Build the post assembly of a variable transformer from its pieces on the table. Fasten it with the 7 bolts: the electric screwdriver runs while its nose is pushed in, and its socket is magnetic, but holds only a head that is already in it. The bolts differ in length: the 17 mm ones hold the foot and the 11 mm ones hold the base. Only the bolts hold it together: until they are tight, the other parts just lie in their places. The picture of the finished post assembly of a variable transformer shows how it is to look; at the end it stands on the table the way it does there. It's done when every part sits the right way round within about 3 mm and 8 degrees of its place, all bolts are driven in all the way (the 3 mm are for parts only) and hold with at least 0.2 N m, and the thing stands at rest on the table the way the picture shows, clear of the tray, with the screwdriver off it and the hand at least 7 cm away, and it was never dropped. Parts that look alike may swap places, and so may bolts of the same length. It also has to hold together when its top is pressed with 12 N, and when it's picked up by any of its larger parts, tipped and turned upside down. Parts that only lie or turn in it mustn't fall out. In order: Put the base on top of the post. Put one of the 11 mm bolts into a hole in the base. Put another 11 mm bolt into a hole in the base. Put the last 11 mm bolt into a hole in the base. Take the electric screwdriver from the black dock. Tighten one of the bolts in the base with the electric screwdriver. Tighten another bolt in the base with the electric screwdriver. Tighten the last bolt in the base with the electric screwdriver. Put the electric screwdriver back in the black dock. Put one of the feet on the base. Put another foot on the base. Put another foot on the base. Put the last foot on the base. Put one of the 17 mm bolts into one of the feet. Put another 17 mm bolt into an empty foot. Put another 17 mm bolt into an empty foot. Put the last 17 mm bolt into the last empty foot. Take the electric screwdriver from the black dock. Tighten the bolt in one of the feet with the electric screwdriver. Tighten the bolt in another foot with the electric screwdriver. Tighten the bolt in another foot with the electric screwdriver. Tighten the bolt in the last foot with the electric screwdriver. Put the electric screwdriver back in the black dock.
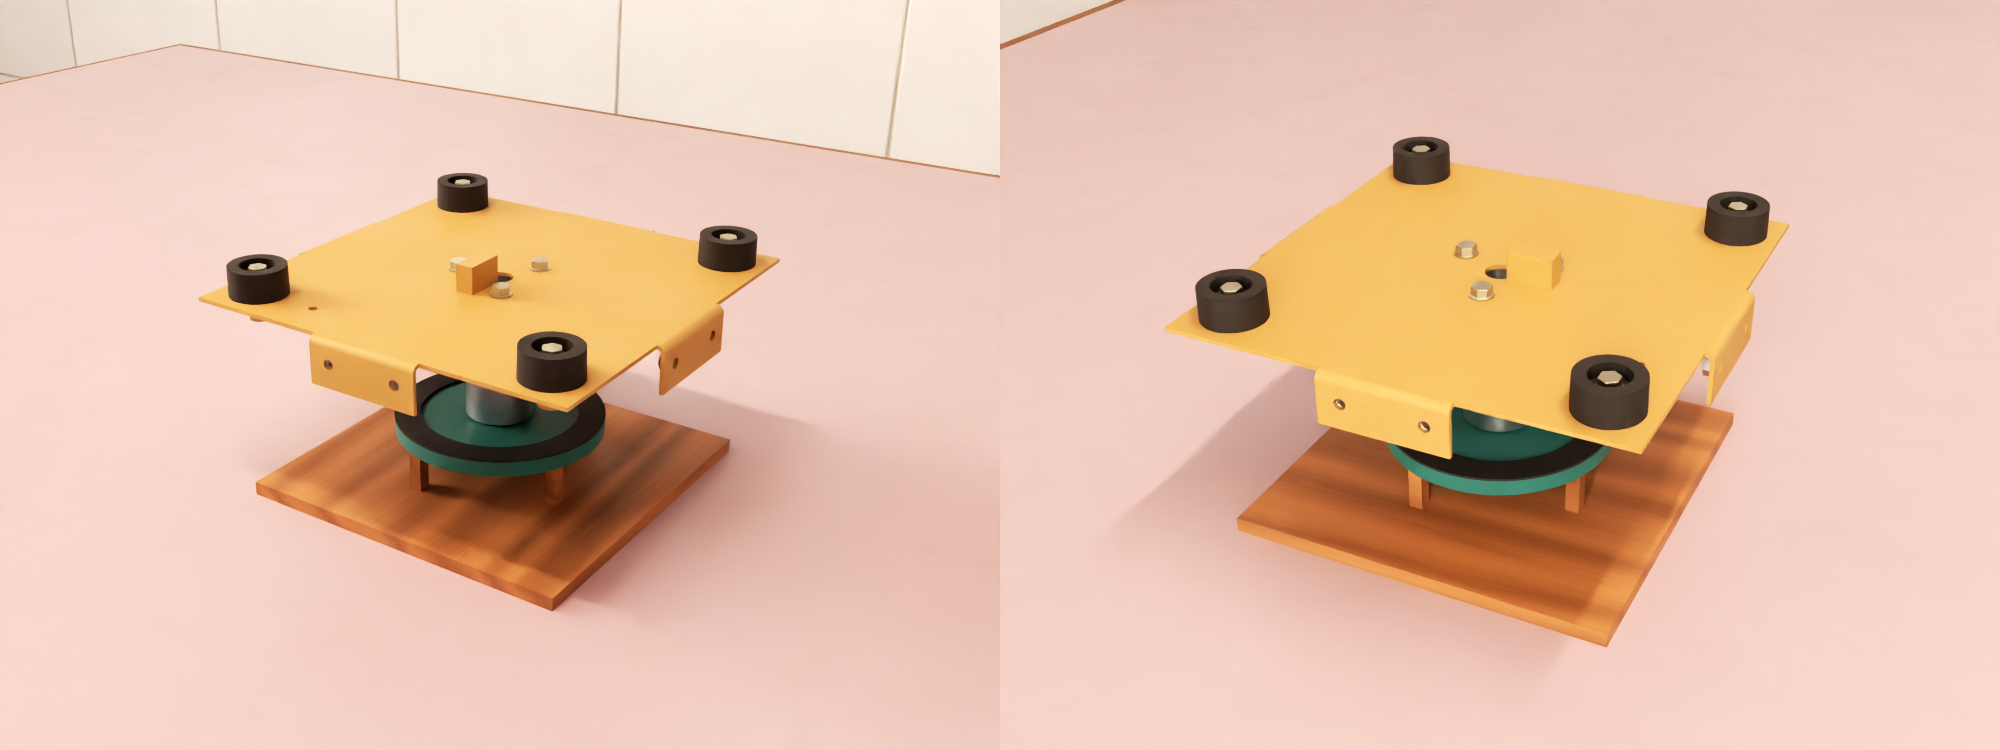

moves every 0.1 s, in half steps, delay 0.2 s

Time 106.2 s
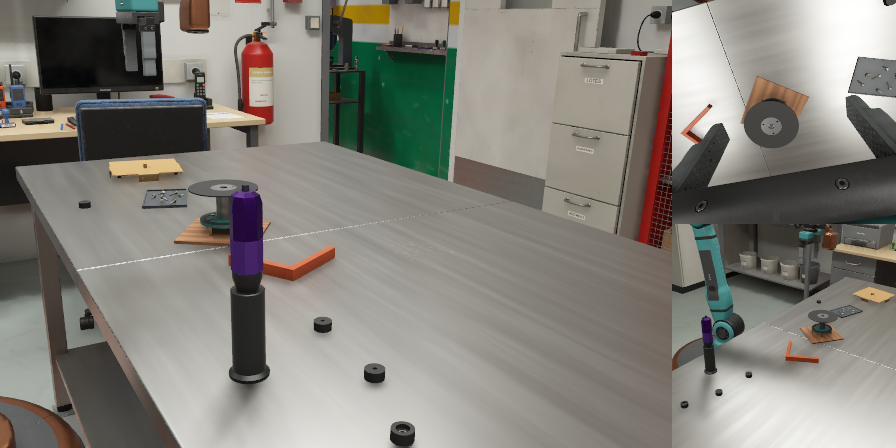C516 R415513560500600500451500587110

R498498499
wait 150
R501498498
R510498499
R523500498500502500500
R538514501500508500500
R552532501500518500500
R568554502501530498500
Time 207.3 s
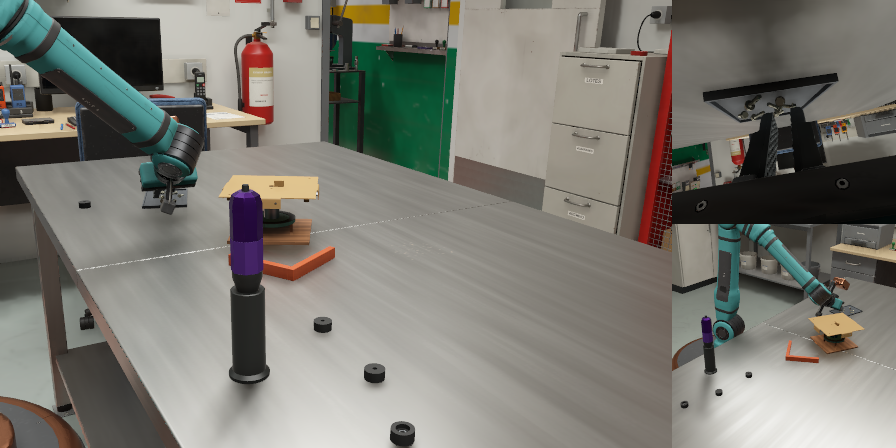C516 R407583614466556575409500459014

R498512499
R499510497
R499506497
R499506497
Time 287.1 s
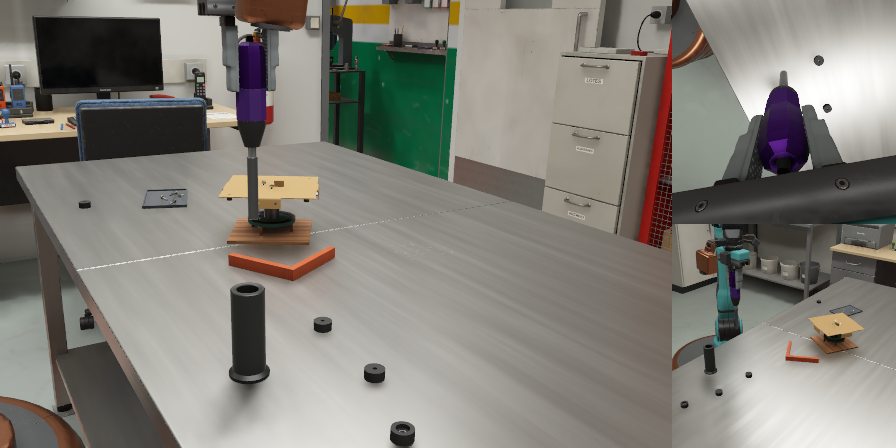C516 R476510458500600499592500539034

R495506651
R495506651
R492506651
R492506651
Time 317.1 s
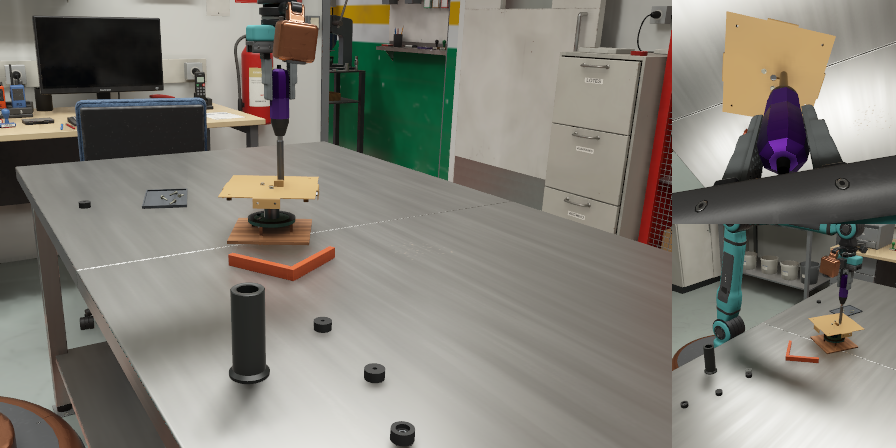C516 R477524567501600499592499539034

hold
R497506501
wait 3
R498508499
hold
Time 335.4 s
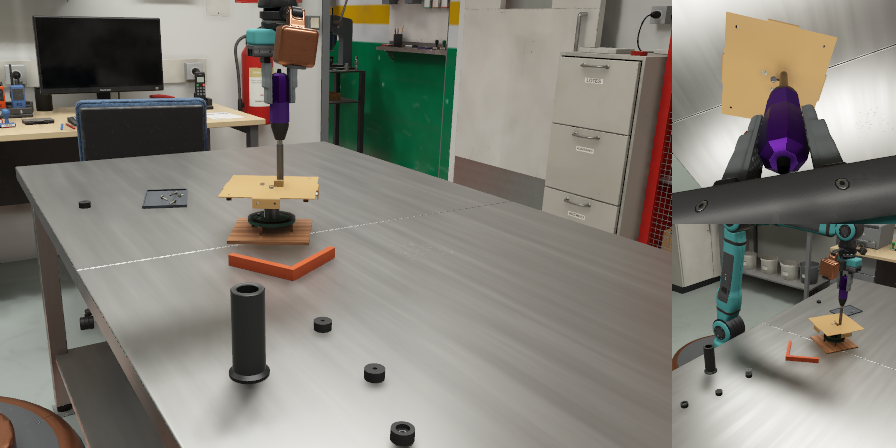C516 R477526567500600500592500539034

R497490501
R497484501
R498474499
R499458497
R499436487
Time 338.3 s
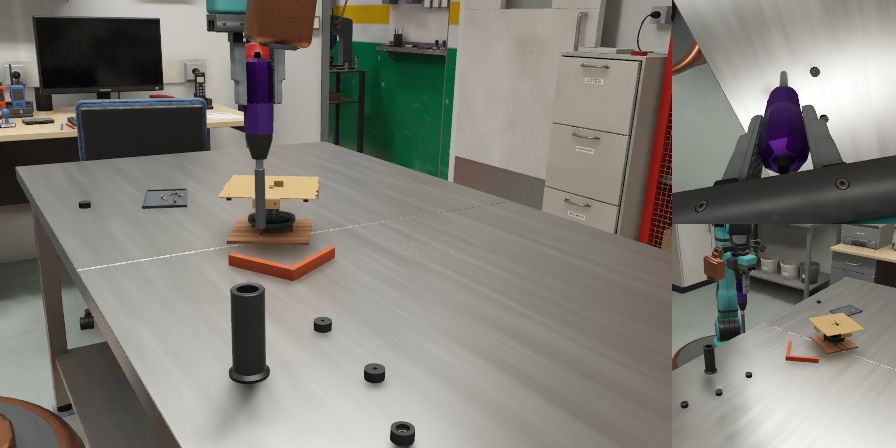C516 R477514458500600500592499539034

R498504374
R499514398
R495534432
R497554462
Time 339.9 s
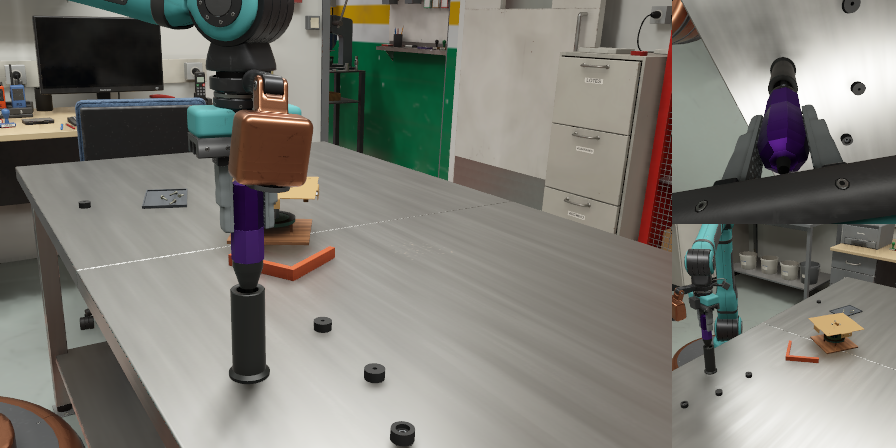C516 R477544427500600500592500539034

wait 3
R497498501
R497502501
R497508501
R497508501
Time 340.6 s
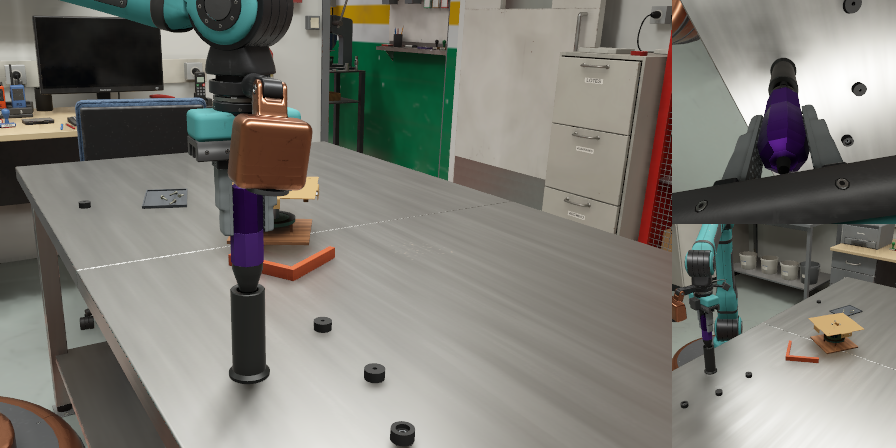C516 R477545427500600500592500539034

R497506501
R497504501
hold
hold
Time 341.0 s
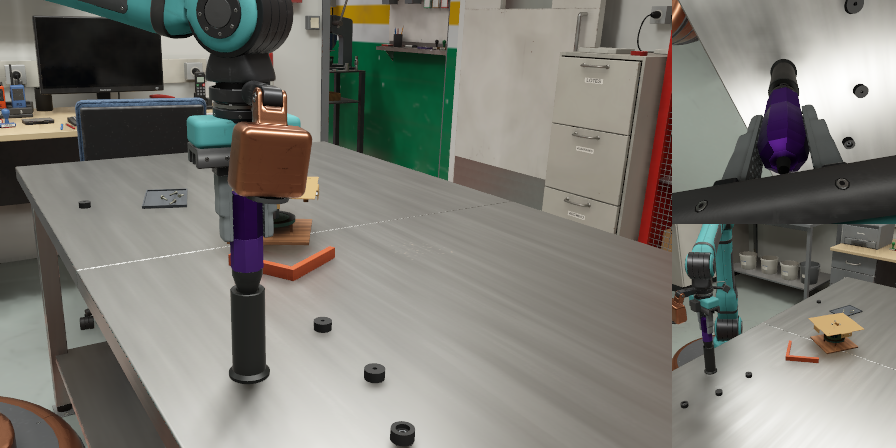C516 R477546428500600500592500539034

hold
R498498499
hold
R498500499
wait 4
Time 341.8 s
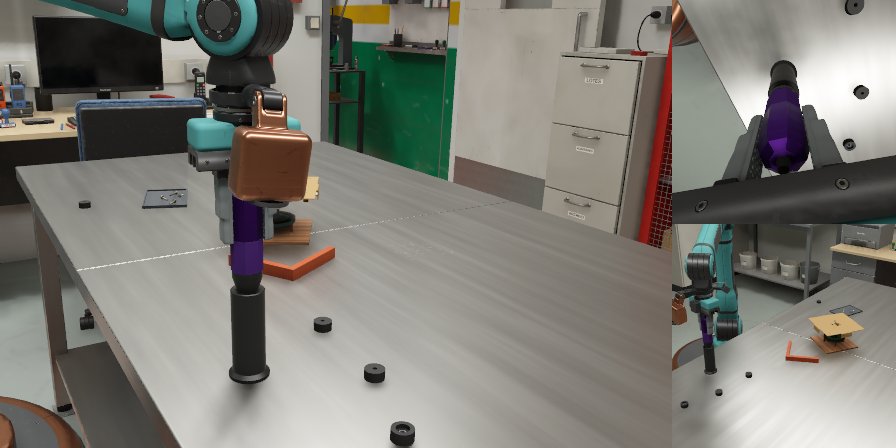C516 R477547428500600501592500539034

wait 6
R498500499498500499518
hold
hold
hold
hold
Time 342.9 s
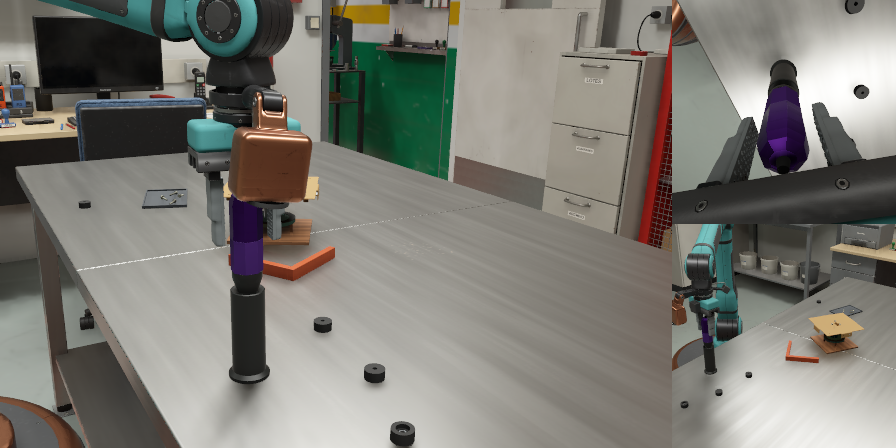C516 R477547427500600500592500539052

hold
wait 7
R497490501
R497478501
R497458501
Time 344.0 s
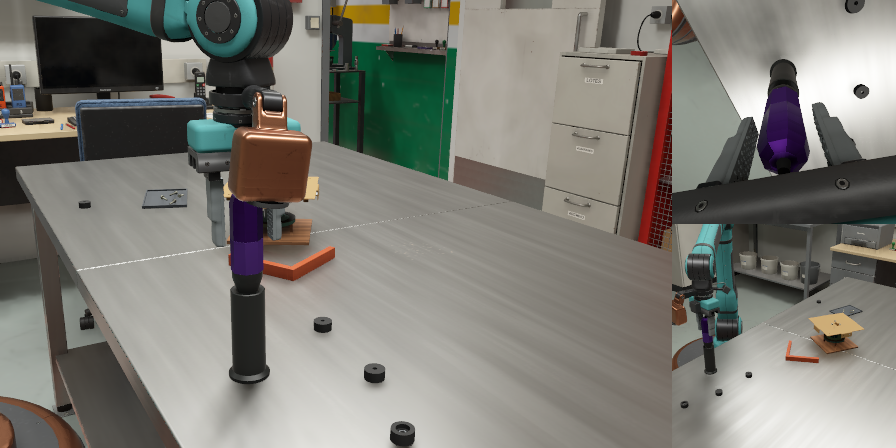C516 R477547427500600500592500539052

R497440501
R497426501
R499420502
R499426502
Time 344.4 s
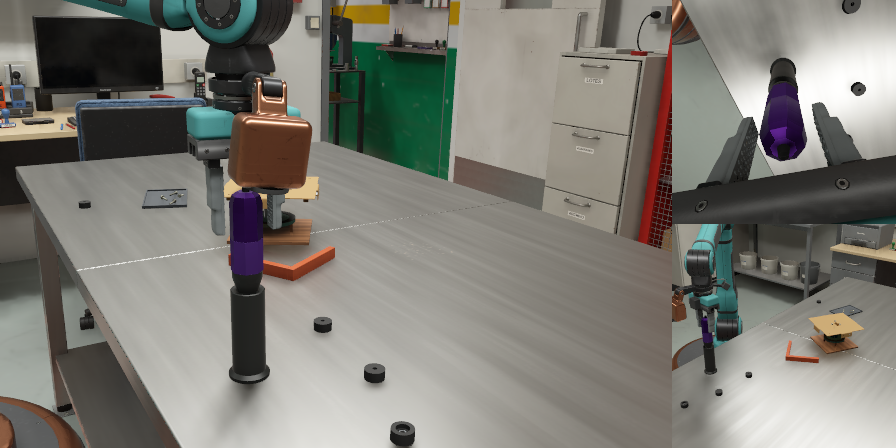C516 R477543427501600500592500539052

R499440502
R497458501
hold
R497488501
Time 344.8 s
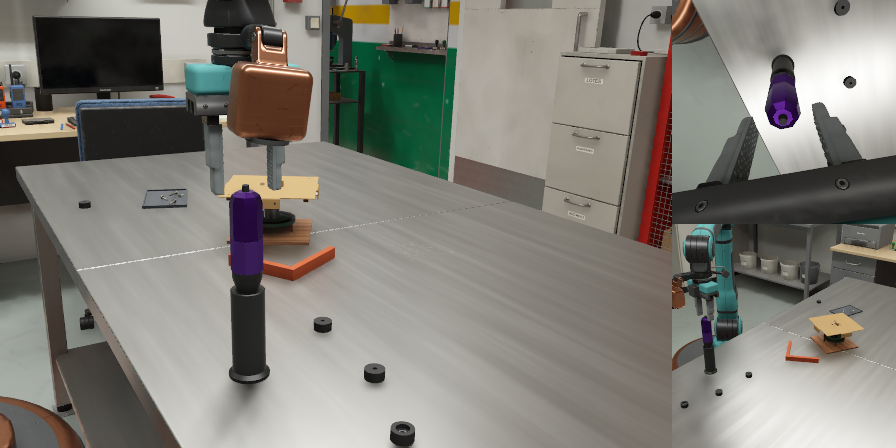C516 R477532427501600500592500539052

hold
hold
hold
hold
hold
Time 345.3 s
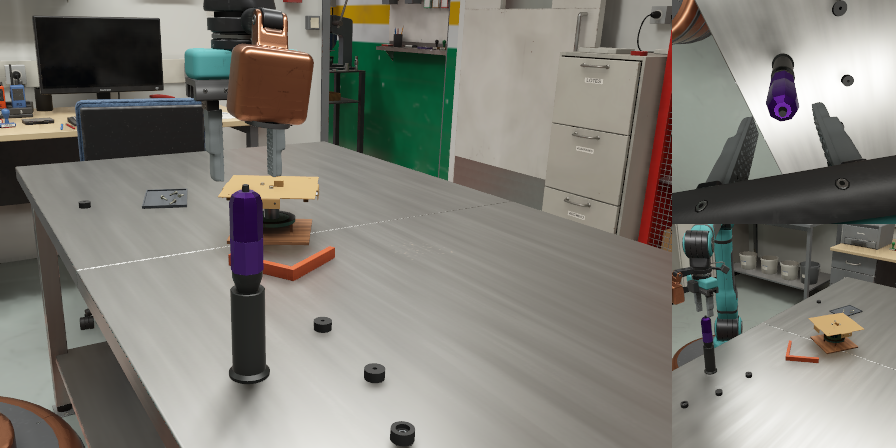C516 R477529427500600500592500539052

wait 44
B500502500
B497510500
B494525500
B490540500
B487552500
B485558500
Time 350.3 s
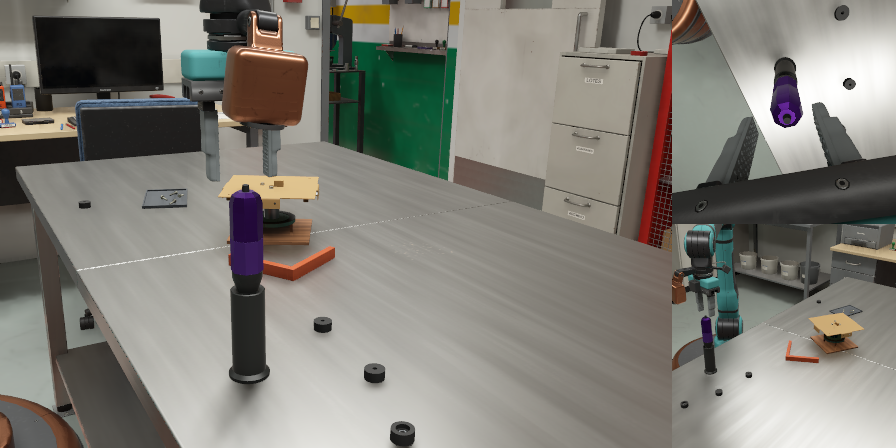C516 R474530430500600500592500539052

B486558499
B487553499
B489544500
B492531500
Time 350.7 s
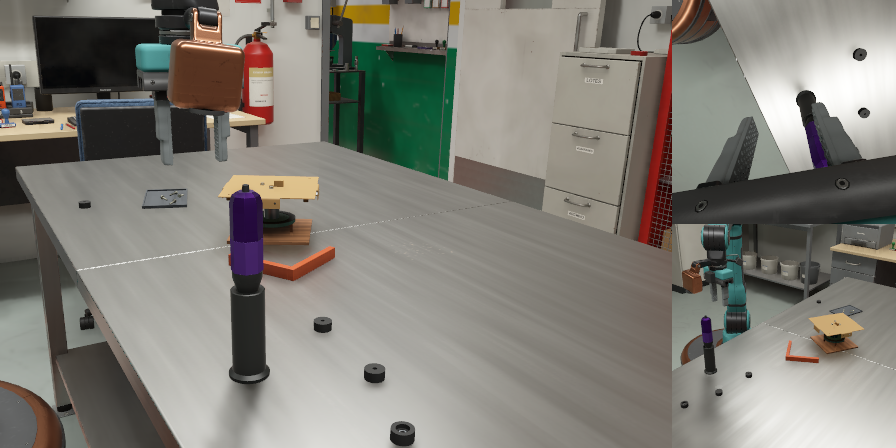C516 R458529447501600500592500539052

B497515500
hold
hold
hold
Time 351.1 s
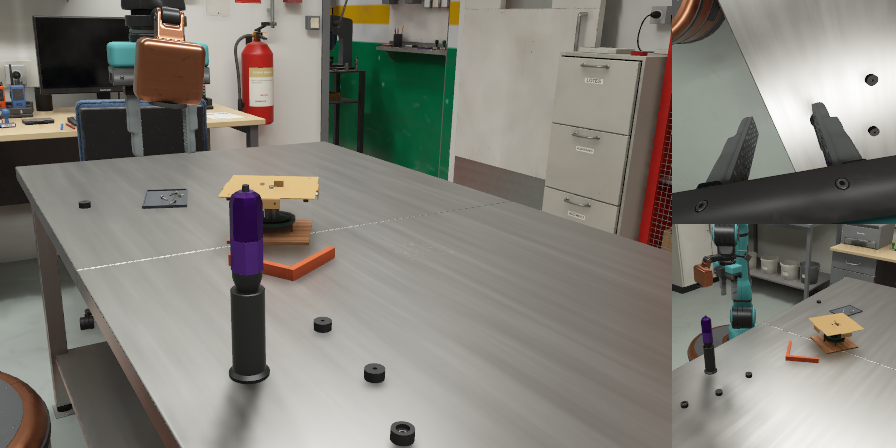C516 R448529457501600500592499539052

hold
hold
hold
hold
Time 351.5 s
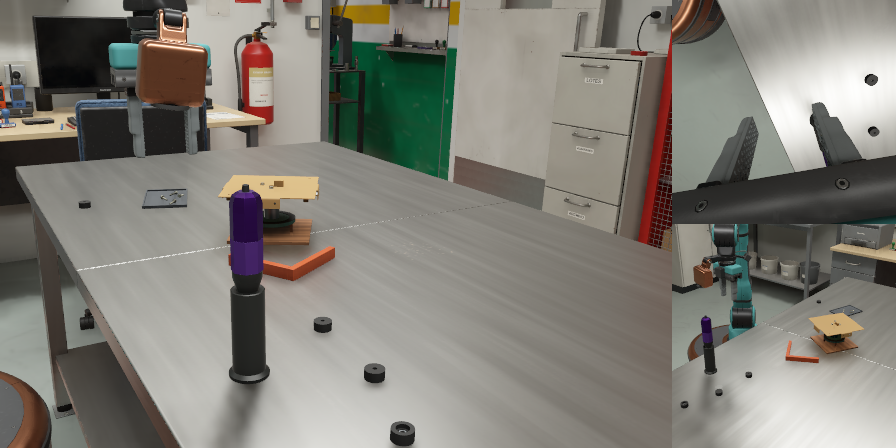C516 R449529457500600500592500539052

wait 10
R497498501500500500504
R500490500
R506480502
R521472502500498500500
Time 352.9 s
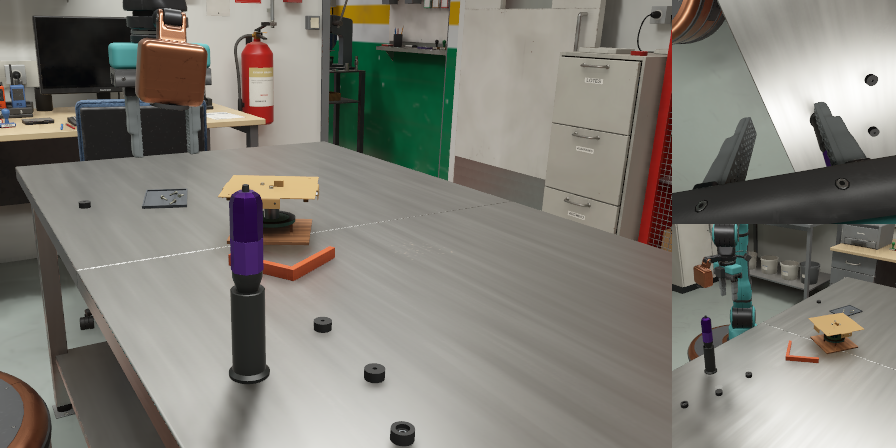C516 R449529457500600500592500539056

R539468500500496500500
R559490499500492500500
R579524498500488500500
R596560497500486500500
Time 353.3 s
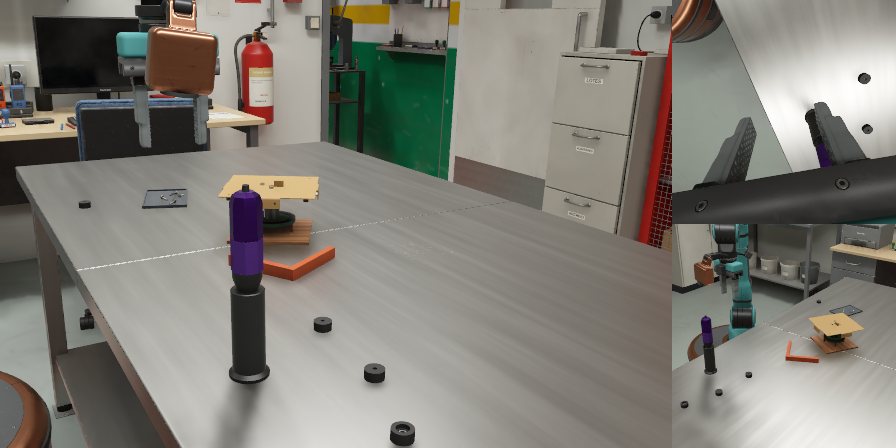C516 R452526457500600500592500540056

R607582499500484500500
R611592500500484500500
R611596503501484498500
R609596503501484498500
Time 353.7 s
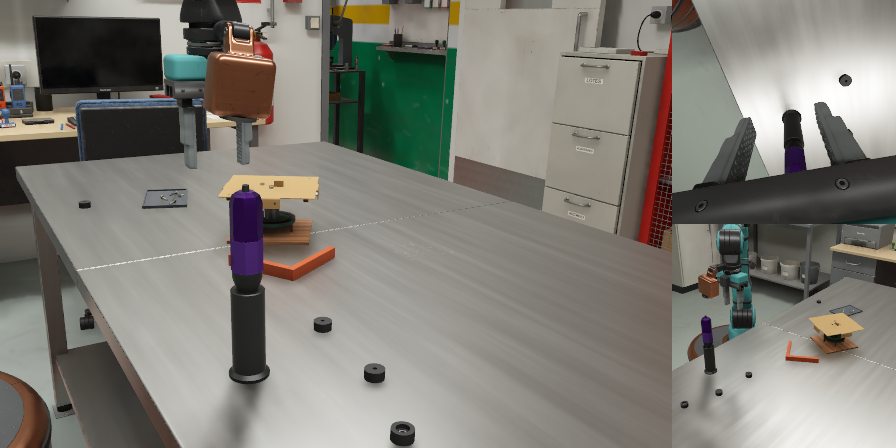C516 R467534456500600500589500547056

R604598503501484498500
R591592501499484497500
R578584499498486499500
R559574499498490499500
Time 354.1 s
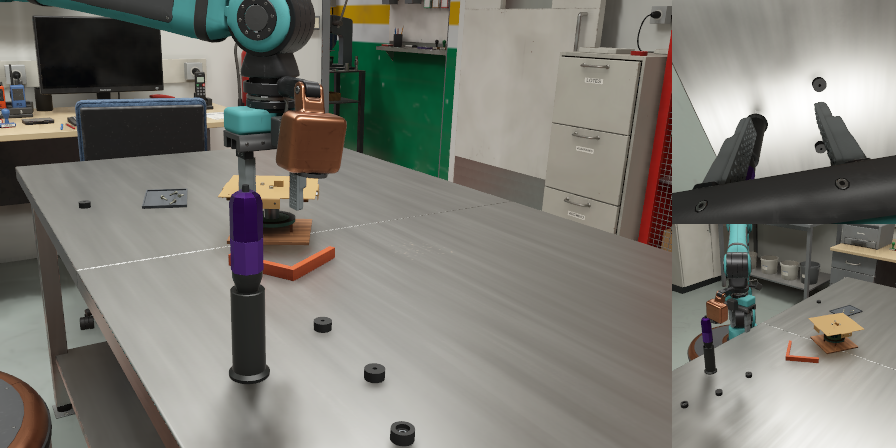C516 R484549457500600500584500554056

R546568500500492500500
R534568499501494498500
R526568501501494498500
R519570501
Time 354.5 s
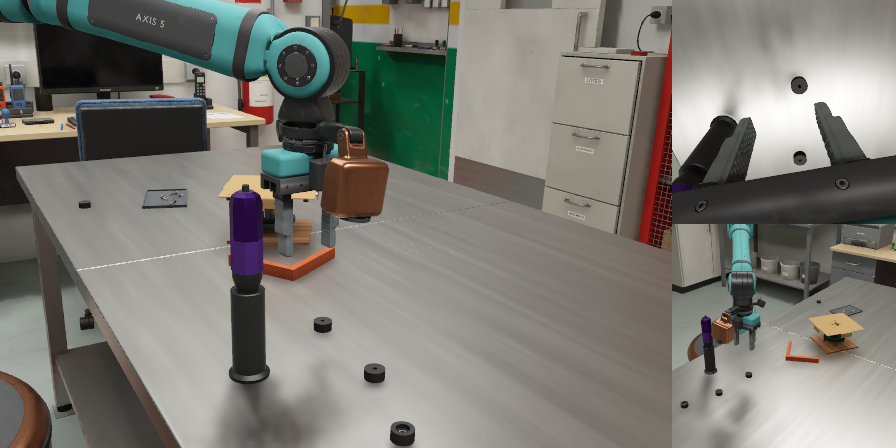C516 R493561456500600500581500559056

R516570501500496500500
R512564501
R509556501
R504538501498498499500
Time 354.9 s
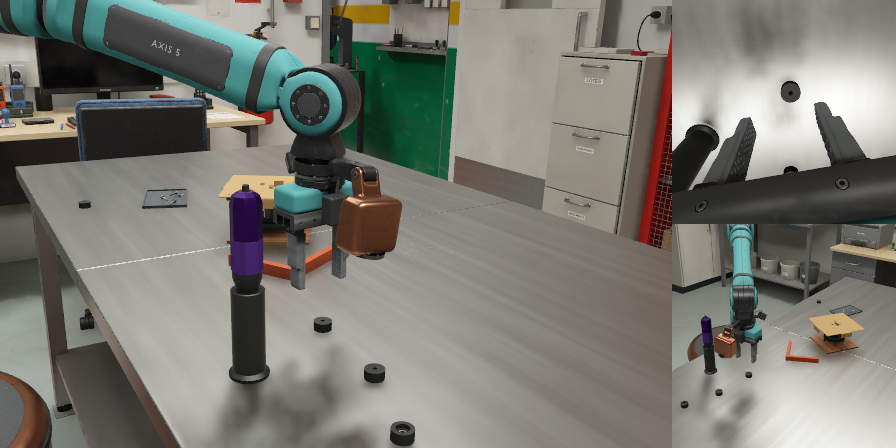C516 R497572456500600500579500561056

hold
hold
hold
R497498501
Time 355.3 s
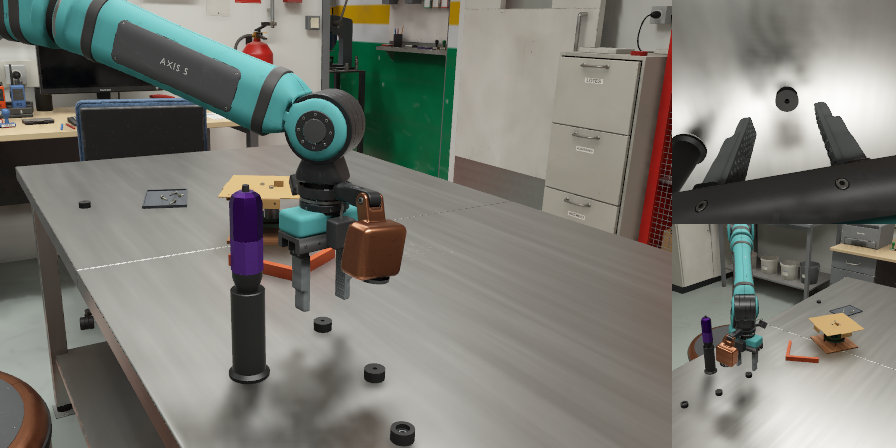C516 R498579456500600500579500562056

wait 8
R499498502501500498480
R499498502499500497500
R499498502496500495500
R499498502489500491500
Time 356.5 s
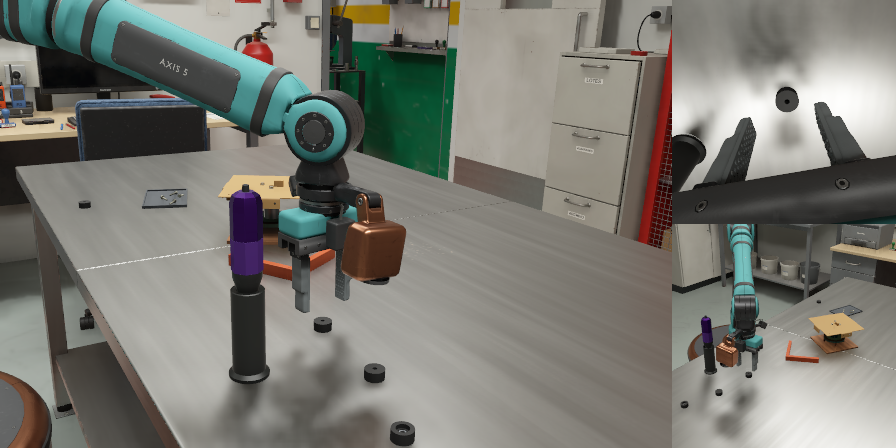C516 R498579457500600500579500562052

R499498502483500486500
R499498502476500482500
R500498500471500478500
R500500500466500475500
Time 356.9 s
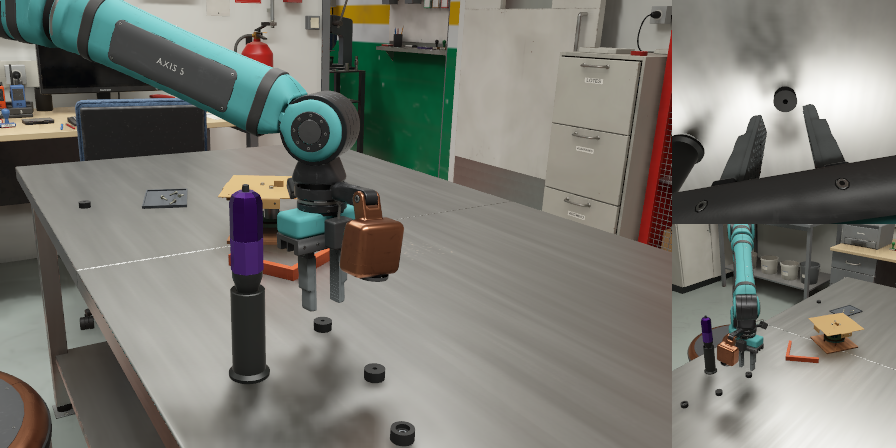C516 R498579457504600496579500562036

R500500500464500471500
R499500502461500469500
R499500502459500468500
R498498503459498468500
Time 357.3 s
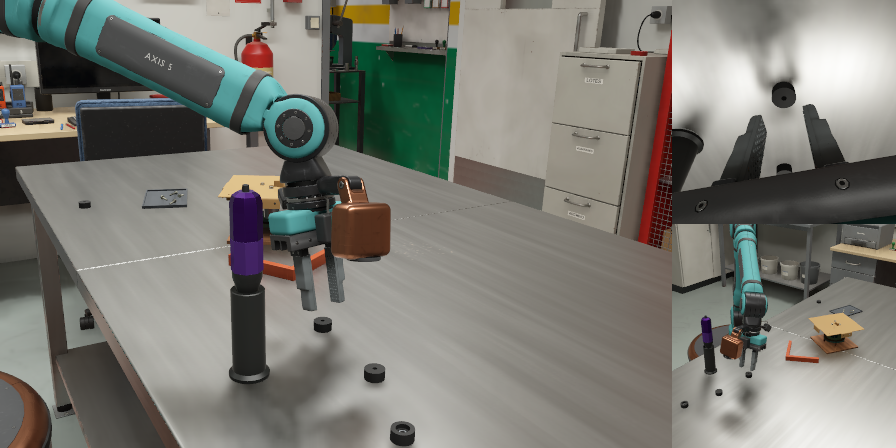C516 R498580457515597480579500562036

R499500502459498468500
R501500503461498469500
R501502503461500469500
R499502504462500470500
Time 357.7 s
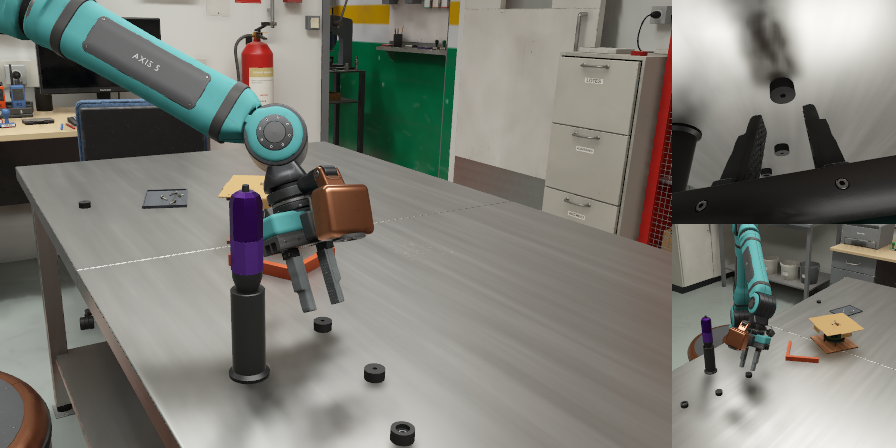C516 R498580456531587461579500562036

R499504504464498471500
R499508504467498473500
R499510504472498477500
R499514504479500481500
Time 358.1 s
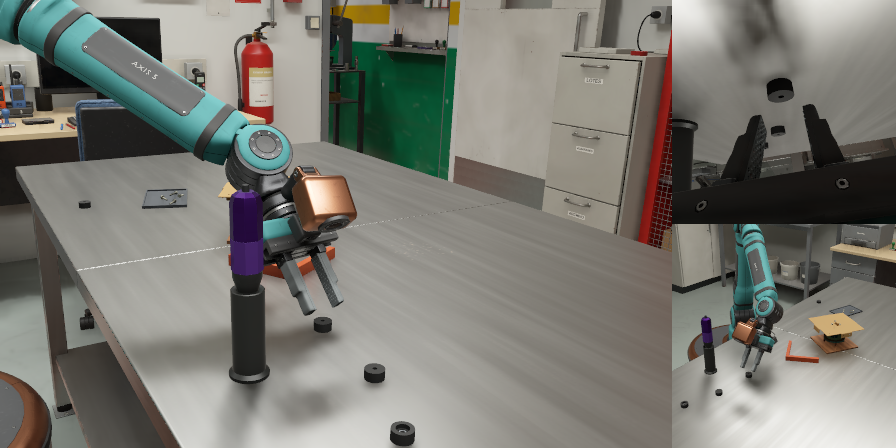C516 R499581457543571445579500562036

R499516504484500484500
R499512502
R499506502
hold
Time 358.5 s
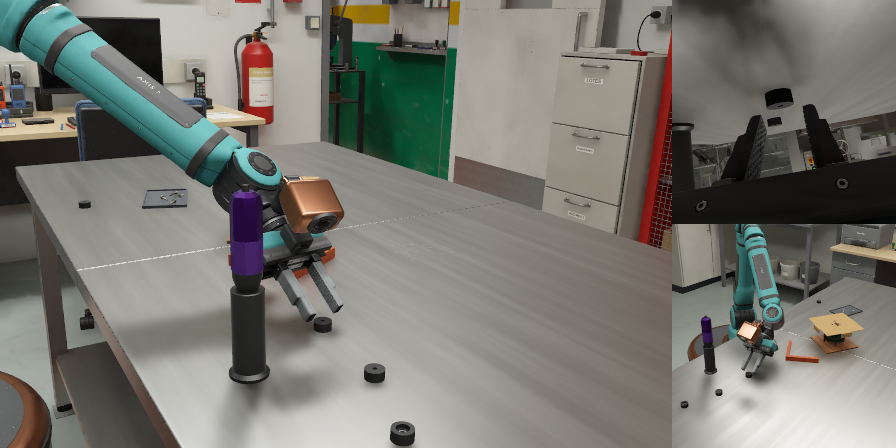C516 R499583457550559437578500562036

hold
hold
hold
hold
hold
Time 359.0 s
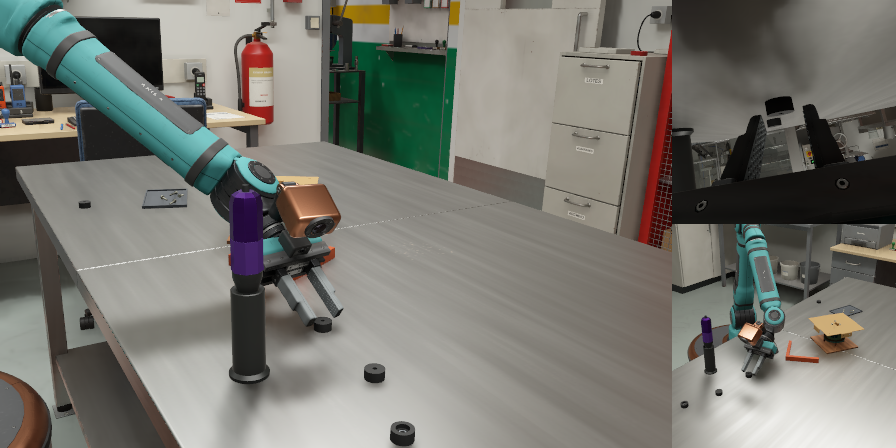C516 R499584457552556435578499562036

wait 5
R497500501
R497504498
R497508498
R497508498
R498506499
hold
hold
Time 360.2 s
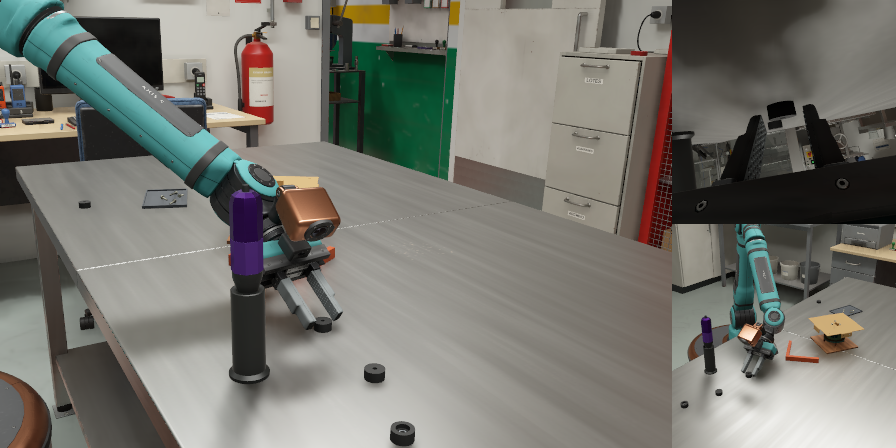C516 R499586457552556435578499562036

R497498501
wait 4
R497496501500500500464
hold
hold
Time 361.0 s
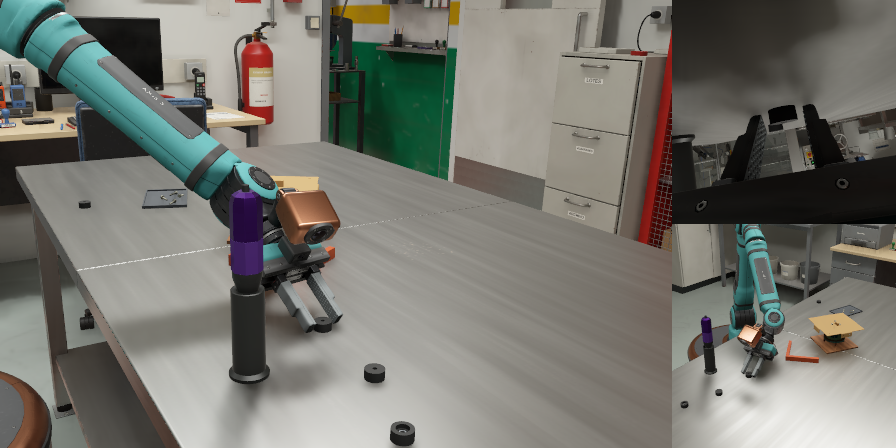C516 R499586457552556435578499562036

hold
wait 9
R498496499503500502500
R498496499506500506500
R498492499512500511500
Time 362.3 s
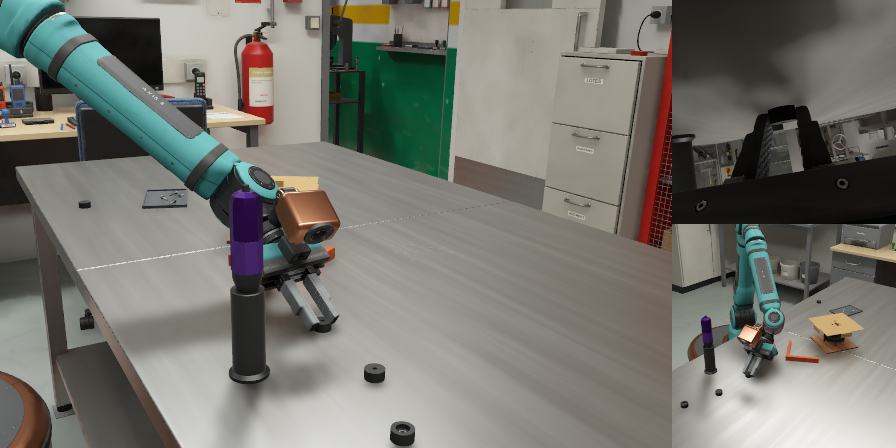C516 R499586457552556435578499562024

R497490501517500514500
R497486501525500520500
R497486501530500523500
R499486502535500526500
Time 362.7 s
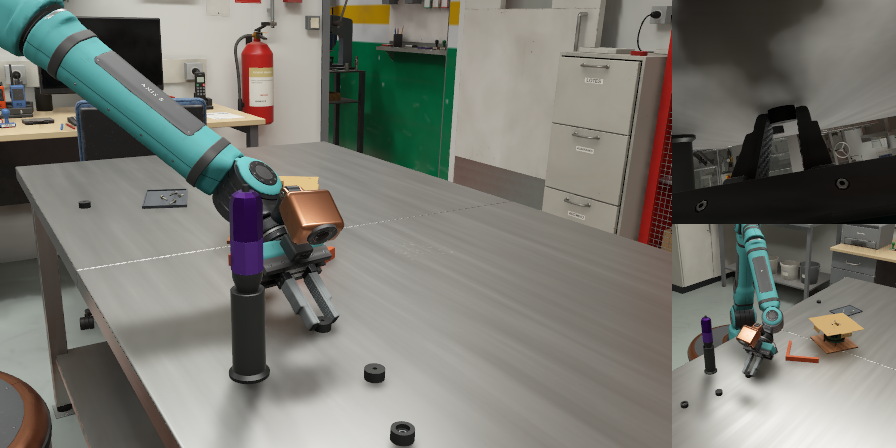C516 R499586457549562438578500562024

R499488502538500530500
R501492503539500531500
R500494500541500532500
R501498503542498531500
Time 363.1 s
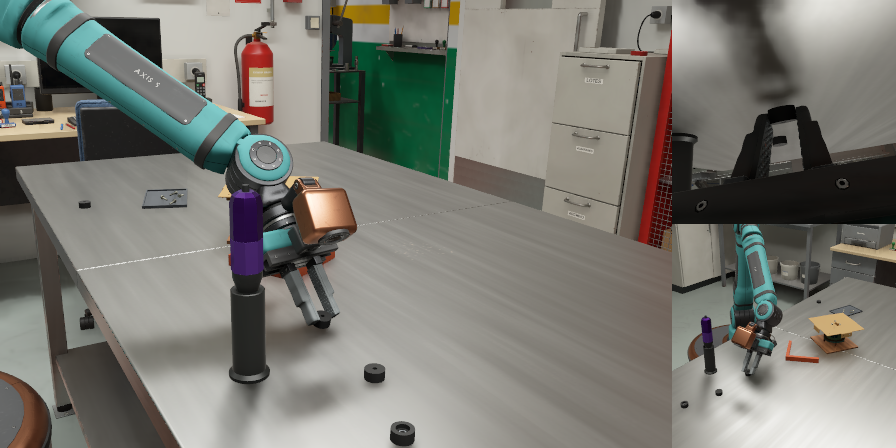C516 R499584457540576449579500562024

R501498503542498531500
R499498502542498531500
R498498503542500531500
R498500503541500532500
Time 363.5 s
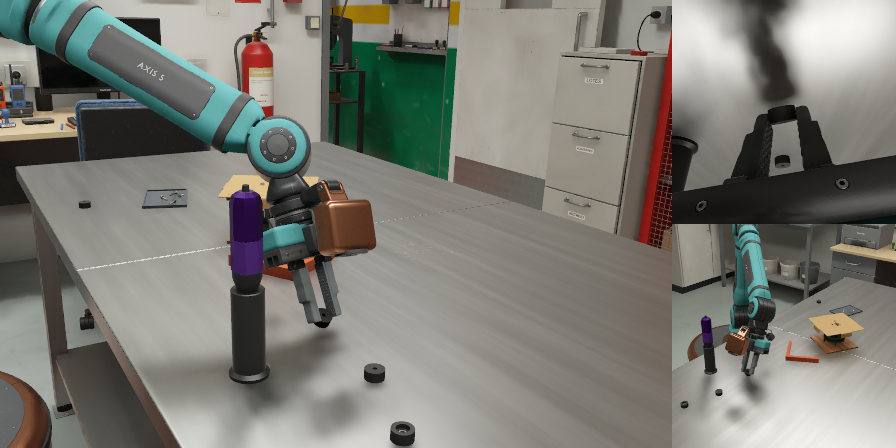C516 R499584456526591467579500562024

R498498503541500532500
R498498503541500532500
R496496502542500531500
R496498502542500531500
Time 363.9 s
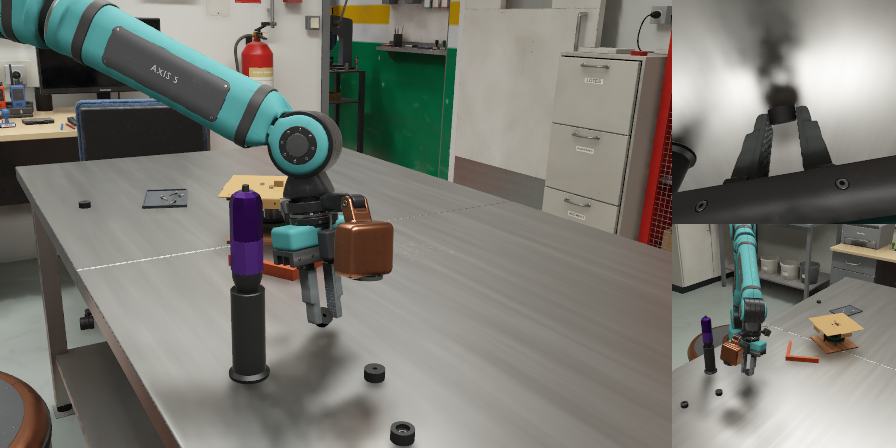C516 R499585457510599487579500562024

R497498501541500532500
R497498501541500532500
R497500501541500532500
R497500501539500531500
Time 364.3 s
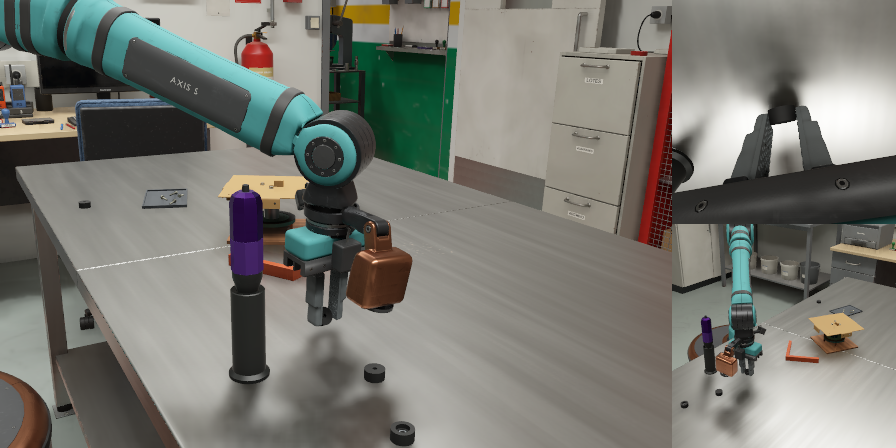C516 R499585457494599509579500562024

R496502502536500529500
R496502502533500527500
R496502502527500521500
R496500499520500516500
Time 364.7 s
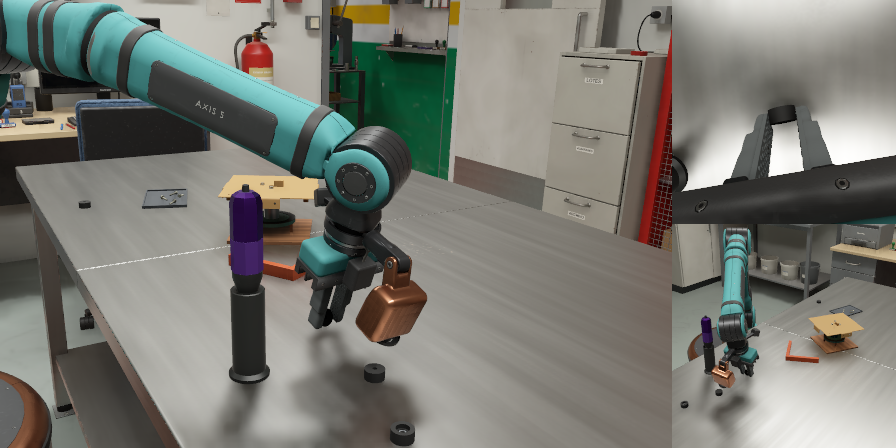C516 R499585457478593528579500562024

R496500502515500513500
hold
R497498501505500503500
hold
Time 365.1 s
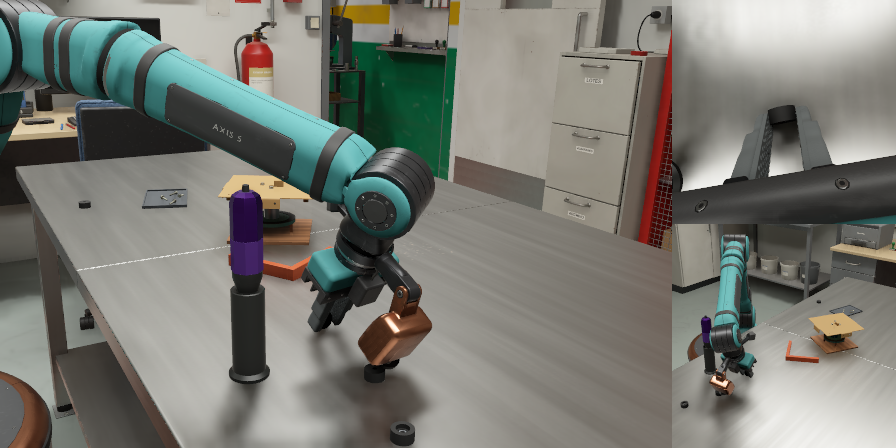C516 R498586457469586540579500562024

hold
hold
hold
hold
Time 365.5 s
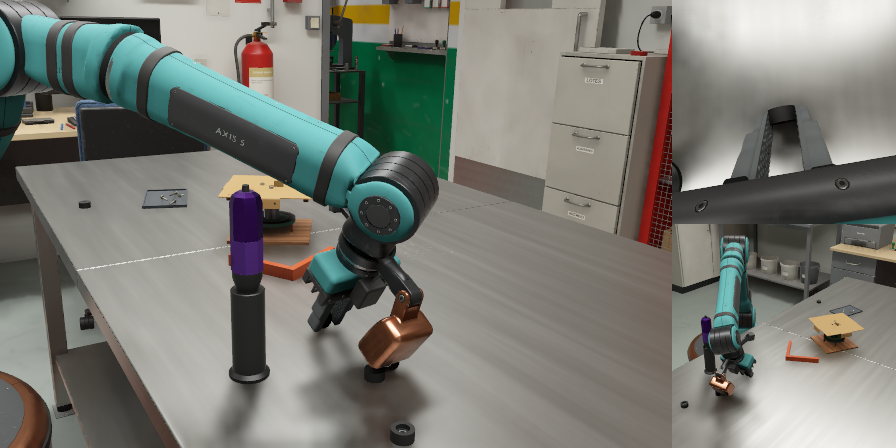C516 R498586457468585541579500562024

hold
R497502501
R499504502
R499506502
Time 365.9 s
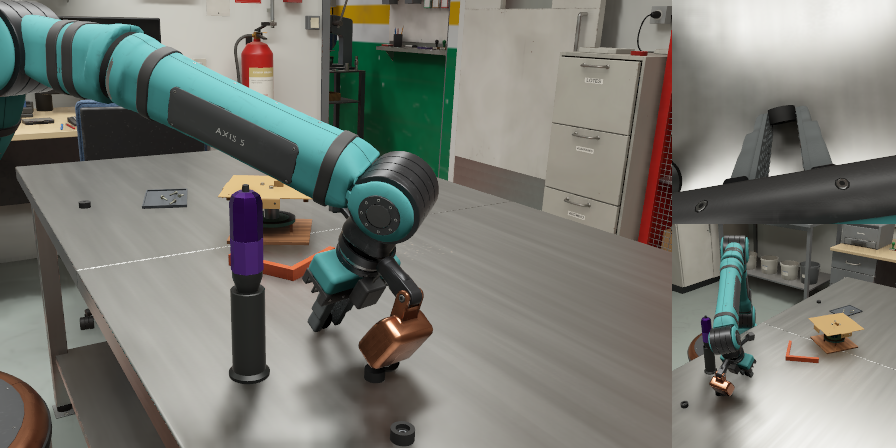C516 R498586457468585541579500562024

R497496501500500500500
R497496501502500501500
R496494502
hold
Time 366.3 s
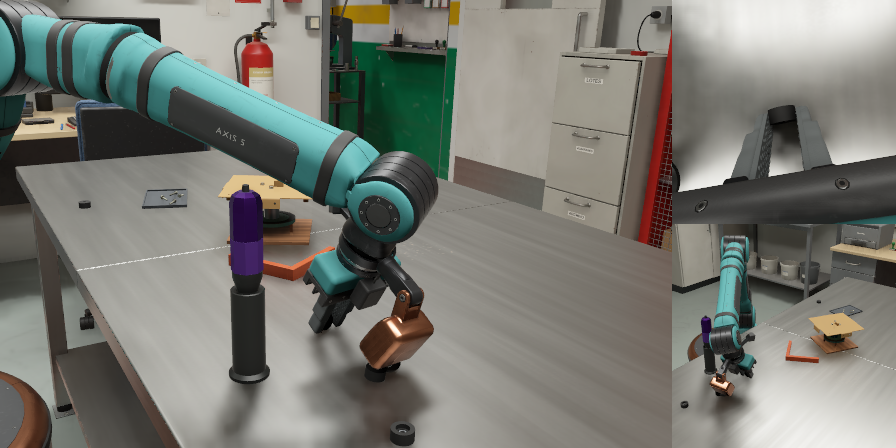C516 R498586457468586540578500562024

hold
hold
hold
hold
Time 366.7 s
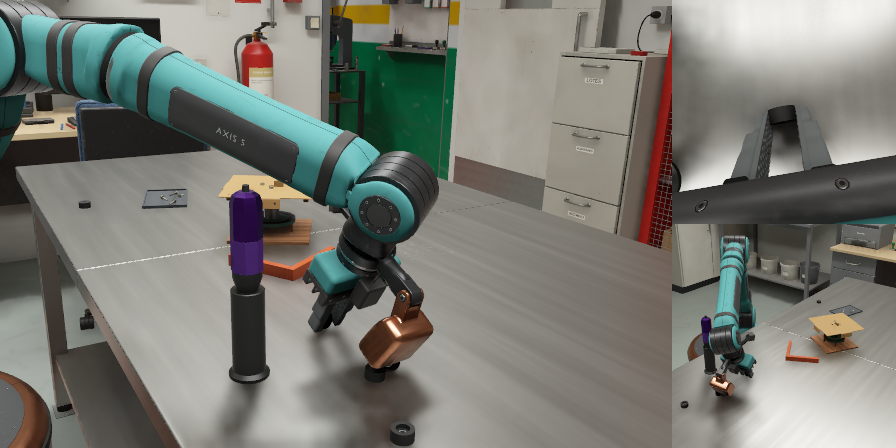C516 R498586457468586541578500562024

R497496501502500501515
R497496501502500501509
hold
R497498501
